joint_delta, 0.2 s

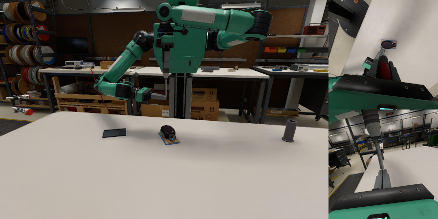R joints 25 40 -44 108 -60 47 -74, 491 -36 951, 0 99 -10, 100 0 0, 1. L joints 96 16 -82 104 -83 98 20, 491 -28 1102, 0 0 -100, 93 36 0, 30. Torso joints 661. Base. Camera 1291 103 1170, -93 -16 -33, -17 99 0

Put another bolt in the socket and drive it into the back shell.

R499499500499501500498514 L496500502499501501499470 B500500500
